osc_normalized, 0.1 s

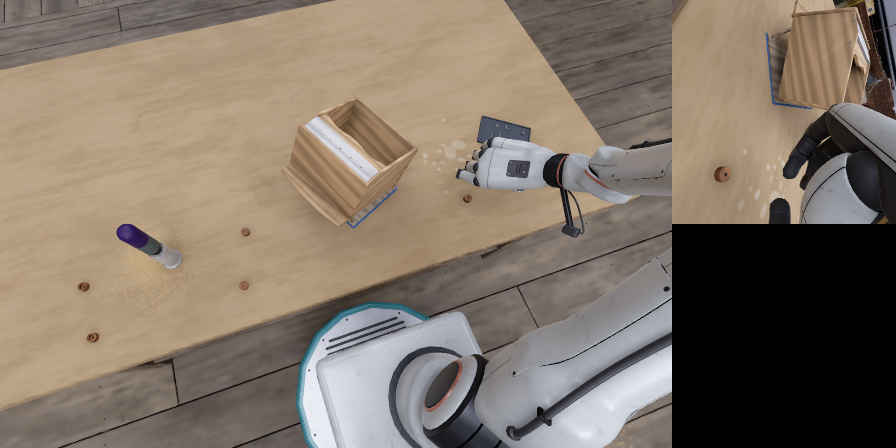R 464 -342 97, 44 -28 -85, 44 89 -7, 14, tips 24 42 155, 25 91 157, 9 62 105, -14 57 94, -30 56 85. Base. Camera 195 156 838, 32 -13 -94, -31 -95 3

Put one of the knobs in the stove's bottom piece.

[0.006, 0.026, -0.075, 0.046, 0.061, 0.152, 0.80, 0.000, 0.000, 0.000, 0.000, 0.000, 0.000, 0.000, 0.000, 0.000, 0.000, 0.000, 0.000, 0.000, 0.000, 0.000, 0.000, 0.000, 0.000]
